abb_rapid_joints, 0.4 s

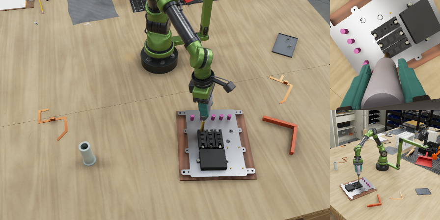R joints 31 24 44 96 -29 69 119, 440 60 180, 10 15 -98, 83 -56 0, 40. Camera 1047 -240 1033, -59 15 -79, 24 97 0
MoveAbsJ [30.9,23.9,44.3,96.3,-29.3,68.9,119.3], vmax, fine, tool0;
g_MoveTo 40.1;

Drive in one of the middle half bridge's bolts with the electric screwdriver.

MoveAbsJ [30.9,23.6,44.2,96.6,-29.4,69.2,119.1], vmax, fine, tool0;
g_MoveTo 30.1;
